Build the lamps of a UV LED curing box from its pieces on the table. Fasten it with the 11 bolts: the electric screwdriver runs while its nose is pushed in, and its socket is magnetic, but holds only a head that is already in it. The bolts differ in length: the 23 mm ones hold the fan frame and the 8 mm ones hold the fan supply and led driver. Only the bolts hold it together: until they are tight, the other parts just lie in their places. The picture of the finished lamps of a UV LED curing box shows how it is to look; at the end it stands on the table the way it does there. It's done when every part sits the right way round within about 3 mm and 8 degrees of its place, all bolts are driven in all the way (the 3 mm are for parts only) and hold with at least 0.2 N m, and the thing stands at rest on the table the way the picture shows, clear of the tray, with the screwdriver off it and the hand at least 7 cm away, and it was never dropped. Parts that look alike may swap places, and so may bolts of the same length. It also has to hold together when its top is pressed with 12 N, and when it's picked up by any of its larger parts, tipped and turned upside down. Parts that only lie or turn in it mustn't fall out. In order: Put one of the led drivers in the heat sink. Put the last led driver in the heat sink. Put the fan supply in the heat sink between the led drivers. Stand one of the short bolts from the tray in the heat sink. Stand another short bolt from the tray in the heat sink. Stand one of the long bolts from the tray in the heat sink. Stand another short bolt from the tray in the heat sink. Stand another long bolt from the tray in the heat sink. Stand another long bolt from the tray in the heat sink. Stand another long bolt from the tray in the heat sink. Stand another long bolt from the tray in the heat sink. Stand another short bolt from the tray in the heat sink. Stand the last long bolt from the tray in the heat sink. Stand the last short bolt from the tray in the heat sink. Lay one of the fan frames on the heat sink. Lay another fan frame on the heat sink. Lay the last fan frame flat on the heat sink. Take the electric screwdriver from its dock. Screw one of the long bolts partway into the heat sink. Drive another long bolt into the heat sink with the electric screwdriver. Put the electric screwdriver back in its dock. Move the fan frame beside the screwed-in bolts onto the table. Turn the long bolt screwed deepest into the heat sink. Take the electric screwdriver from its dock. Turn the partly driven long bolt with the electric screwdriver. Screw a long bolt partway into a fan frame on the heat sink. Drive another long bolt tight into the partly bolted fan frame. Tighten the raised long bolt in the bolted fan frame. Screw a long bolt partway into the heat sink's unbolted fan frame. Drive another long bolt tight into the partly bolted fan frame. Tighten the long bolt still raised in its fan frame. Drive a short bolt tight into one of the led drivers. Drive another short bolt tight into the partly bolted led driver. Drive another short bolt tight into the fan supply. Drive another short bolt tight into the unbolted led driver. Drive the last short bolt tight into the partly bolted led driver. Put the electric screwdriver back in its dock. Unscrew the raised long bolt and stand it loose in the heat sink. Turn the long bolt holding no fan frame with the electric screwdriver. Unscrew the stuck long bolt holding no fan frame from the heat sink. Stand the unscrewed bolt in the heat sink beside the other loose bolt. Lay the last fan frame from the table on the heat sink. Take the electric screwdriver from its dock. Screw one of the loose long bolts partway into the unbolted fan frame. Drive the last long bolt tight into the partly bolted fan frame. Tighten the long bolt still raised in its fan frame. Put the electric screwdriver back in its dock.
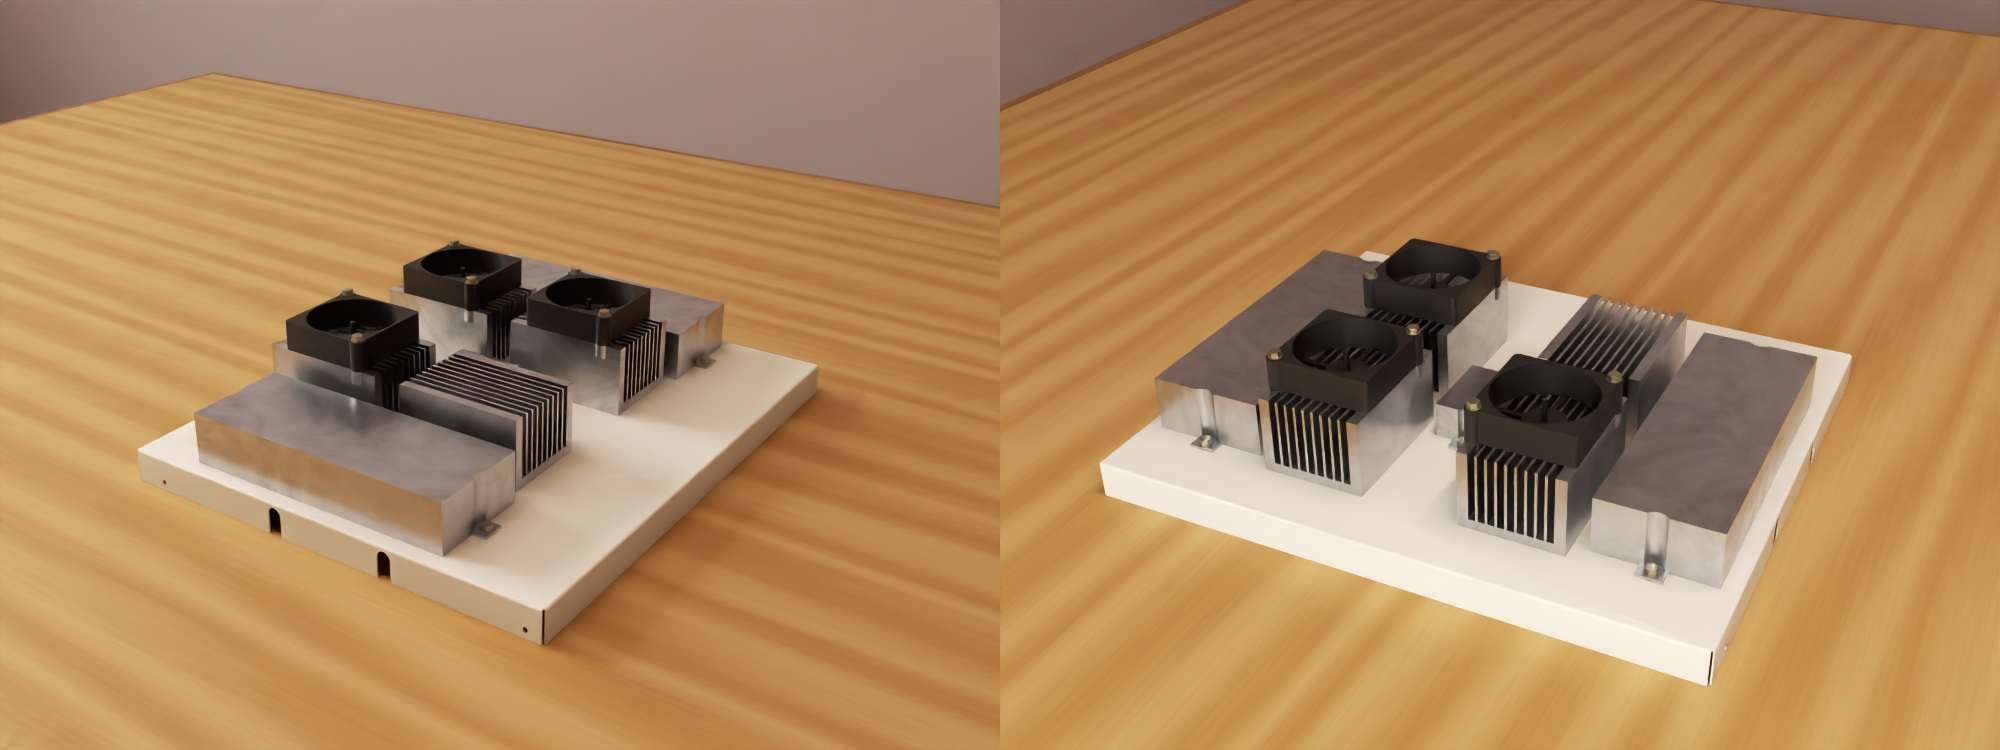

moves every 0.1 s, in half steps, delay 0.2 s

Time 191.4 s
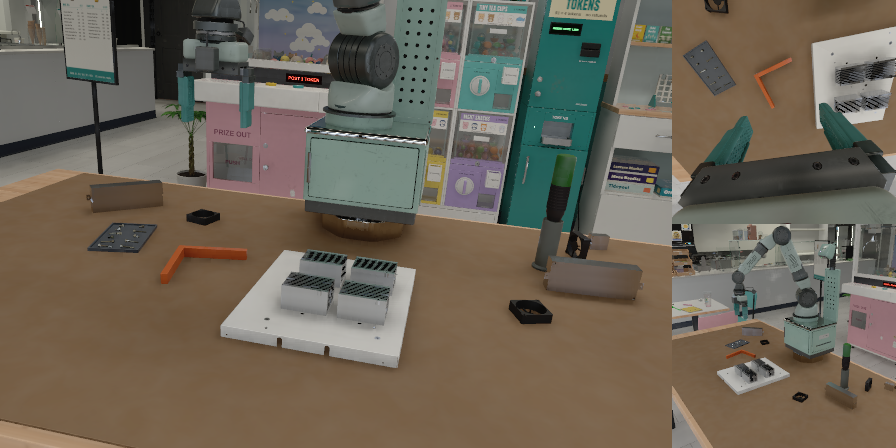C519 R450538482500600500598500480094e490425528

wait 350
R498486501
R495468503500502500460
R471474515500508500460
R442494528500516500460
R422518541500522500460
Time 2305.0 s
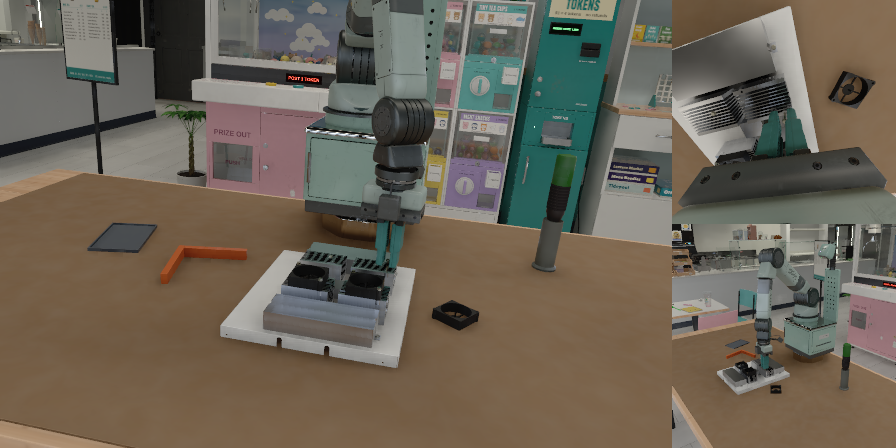C519 R526586457500600500588500453011e517451484

R500500500500604500500
R500500500500604500500
R500500500500604500500
R500500500500602500500
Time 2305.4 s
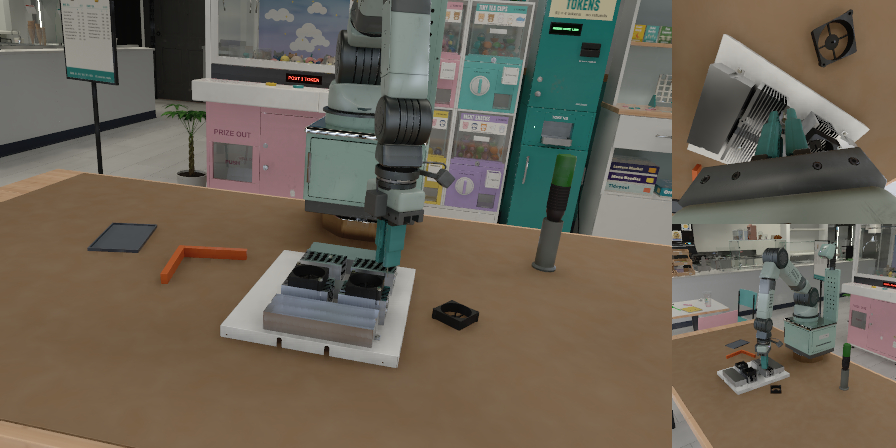C519 R526586456500600500534500406011e523451485

R500500500500602500500
R500500500500602500500e524502503
R500500500500602500500
R498500501500590500500
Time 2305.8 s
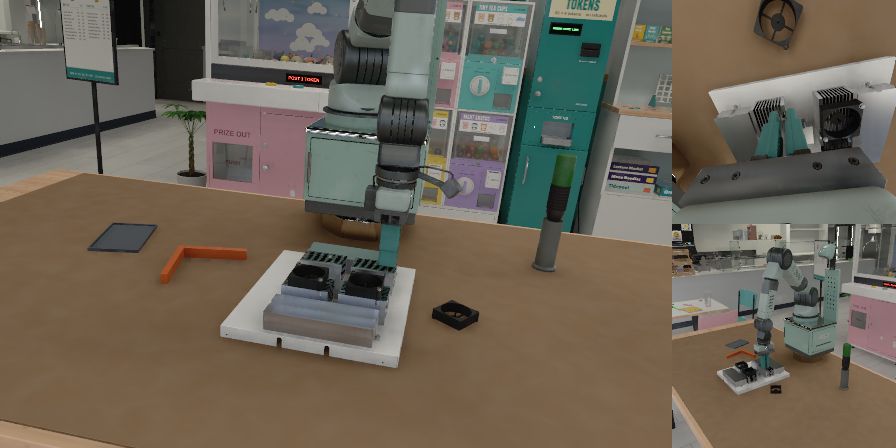C519 R526586457500600500461500408011e529451486

R500500500500576500500
R500500500500566500500
R500500500500560500500
R500500500500538500500
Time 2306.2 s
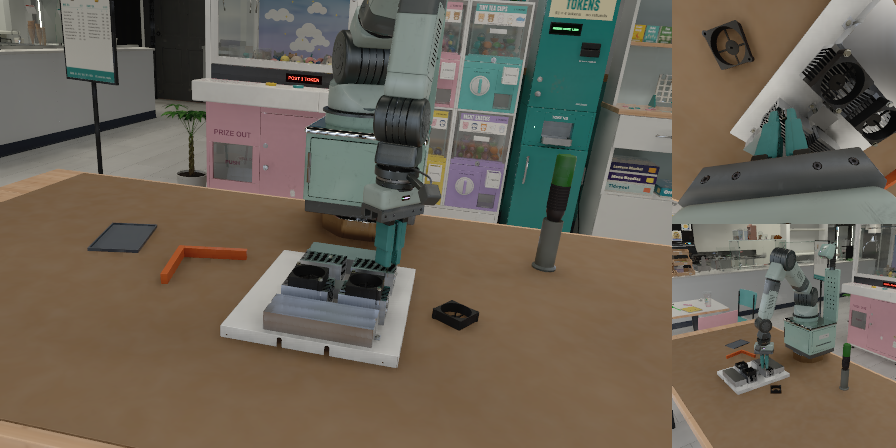C519 R526586457500600500415500447011e534452487

R500500500500514500500
hold
hold
hold
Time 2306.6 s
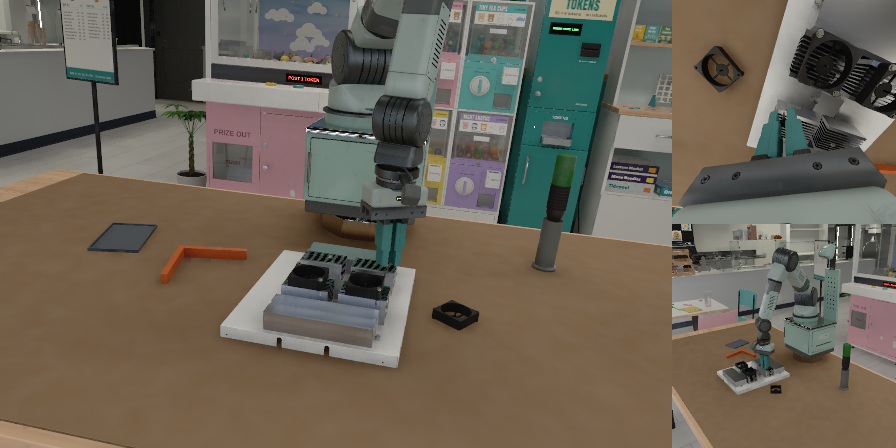C519 R526586457500600500405500468011e536452487

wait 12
R500500500500500500489
hold
hold
hold
hold
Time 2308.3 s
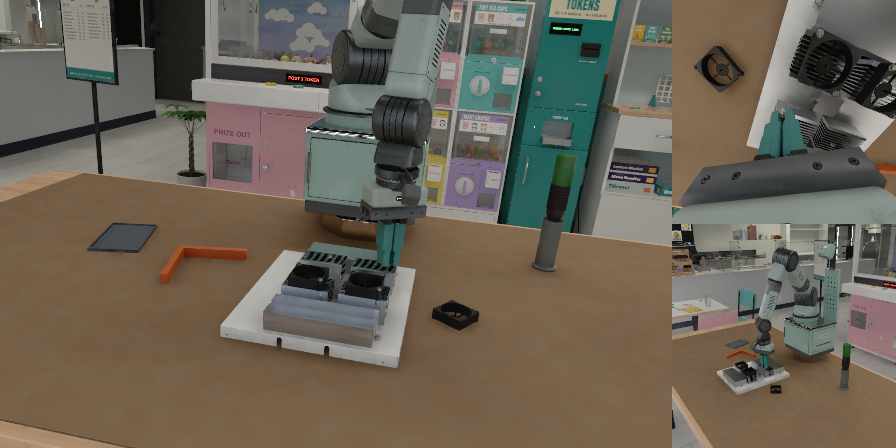C519 R526586457500600500405500467006e536452487

R500500500500488500500
R500500500500474500500
R500500500500456500500
R500500500500438500500
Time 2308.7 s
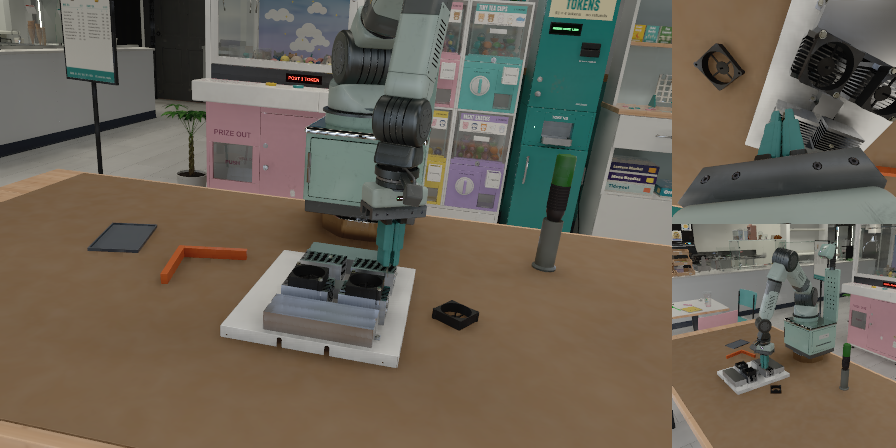C519 R526586457500600500409500459006e535452487

R500500500500420500500
R500500500500406500500
R500500500500398500500
R500500500500396500500
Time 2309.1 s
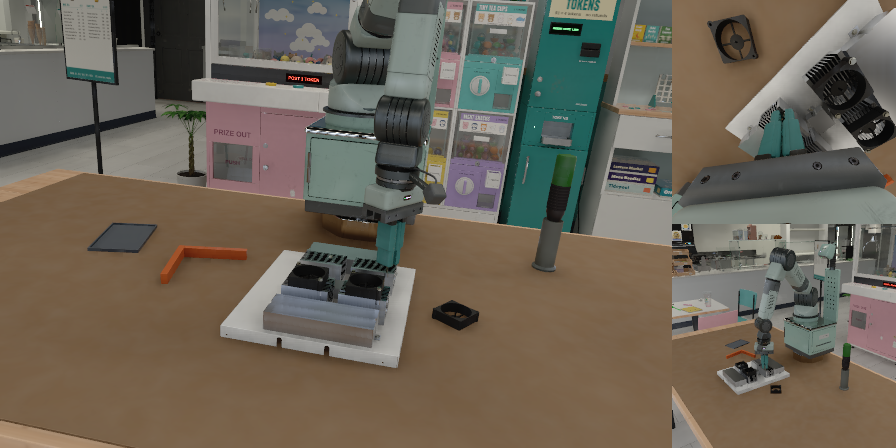C519 R526586457500600500442500419006e530451486

R500502500500400500500
R500502500500398500500e465500495
R498502501500396500500
R498502501500396500500
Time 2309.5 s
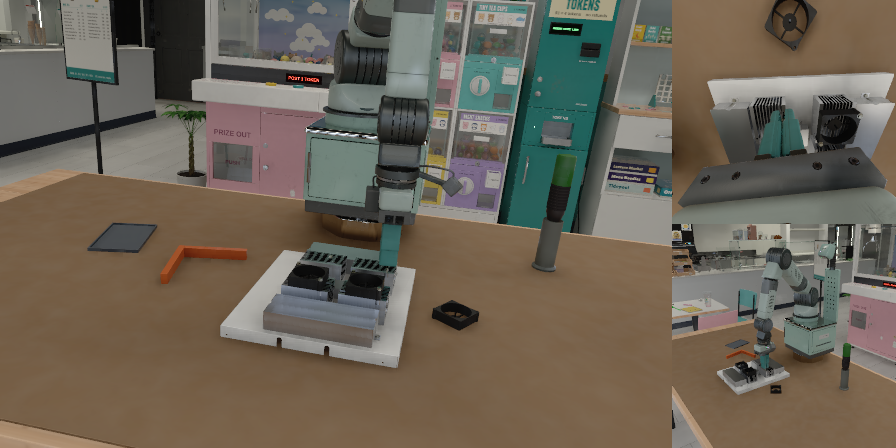C519 R526586456500600500512500401006e524451485

R498502501500398500500
R498500501501398502500
R498500501501400502500
R498500501500398500500
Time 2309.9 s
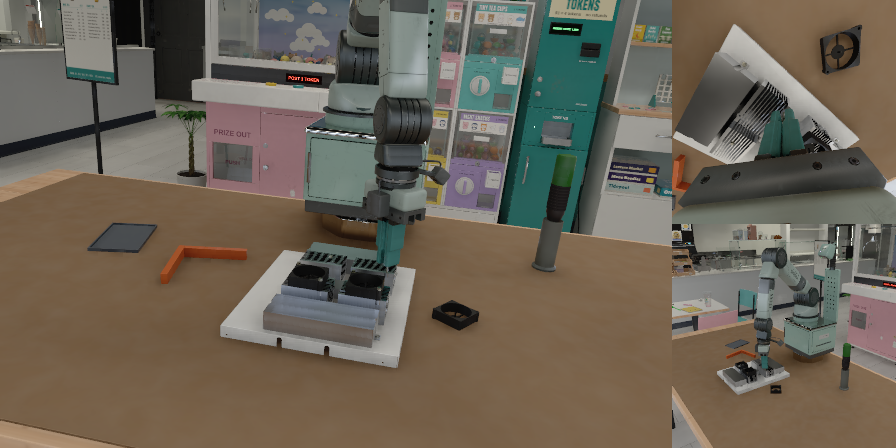C519 R526586457500600500576500435006e518451485

R498500501500398500500
R498500501500398500500
R498500501501396502500
R498500501501398502500e461508495
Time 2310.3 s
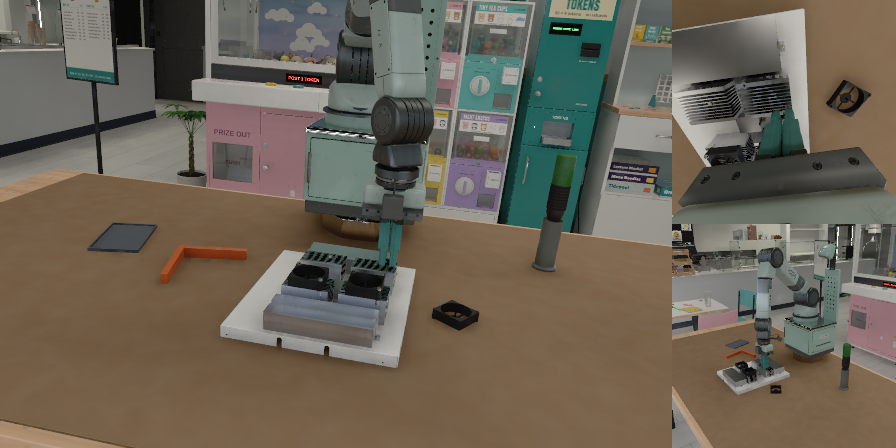C519 R526586457500600500600500503006e512451484

R498502501500398500500
R498502501500398500500
R498502501500398500500
R498502501501398502500
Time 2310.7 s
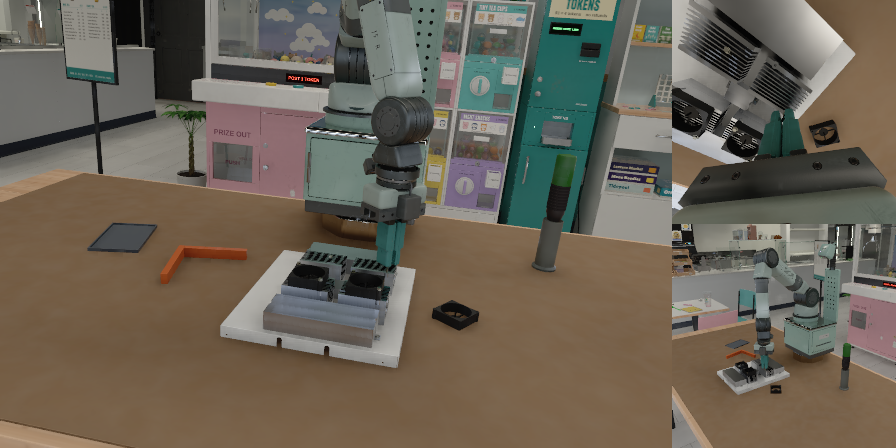C519 R526586456500600500571500570006e504453483

R498502501501398502500
R498500501500398500500
R498500501500398500500
R497500499501396502500
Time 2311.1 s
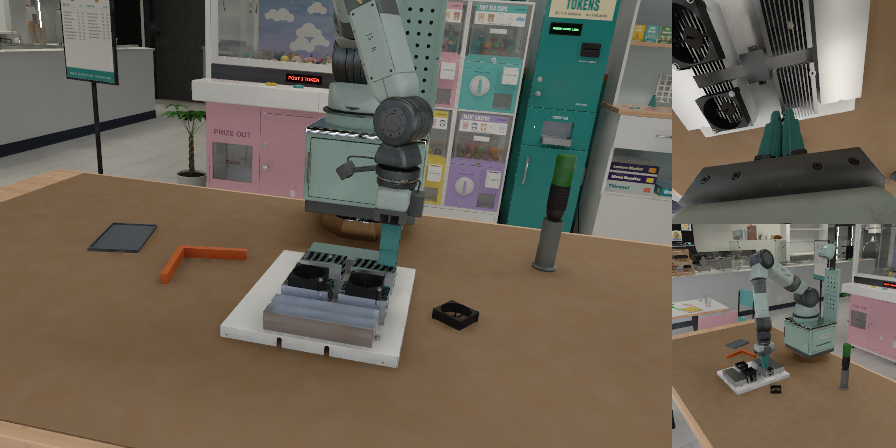C519 R526586456500600500506500600006e496456483

R497500499501398502500
R497502499500398500500e460522498
R497502499498398501500
R497502499498396501500
